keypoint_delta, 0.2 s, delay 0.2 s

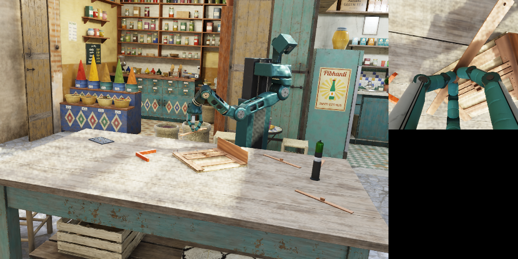R 19 463 1956, 0 100 0, 82 0 -57, 7, tips 0 -3 150, 14 8 152, -14 8 152. Base. Camera 605, 1 23 97, 100 -5 0

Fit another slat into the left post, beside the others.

R511501474506499495495499506t500503499i485497493m515495493 B561496419
